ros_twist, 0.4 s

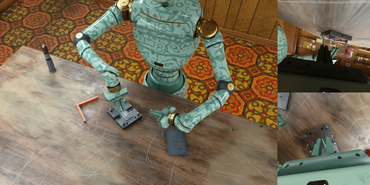R 568 -52 89, 24 34 -91, 82 -57 1, 15. L 511 106 78, -19 -92 -35, 98 -20 0, 2. Base. Camera 1304 406 1279, -57 -27 -77, -41 91 -2

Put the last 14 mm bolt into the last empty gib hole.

right_twist: {linear: {x: -0.084, y: 0.178, z: 0.045}, angular: {x: 0.02, y: 0.01, z: 0.53}}
right_gripper: {position: 0.015}
left_twist: {linear: {x: -0.002, y: -0.005, z: 0.001}, angular: {x: 0.00, y: 0.00, z: 0.00}}
left_gripper: {position: 0.000}
cmd_vel: {linear: {x: 0.000, y: 0.000}, angular: {z: 0.000}}
